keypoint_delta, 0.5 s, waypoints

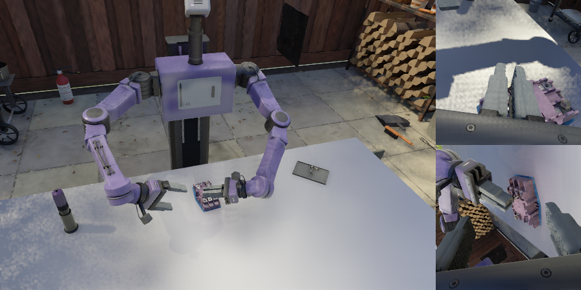R -111 818 730, 74 54 39, -54 83 -13, 86. L -6 883 819, -96 26 9, 10 0 100, 10. Base. Camera 958, 3 62 78, 100 -4 0

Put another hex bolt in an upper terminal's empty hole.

R500500500 L499506500498499489500499508 B500500500
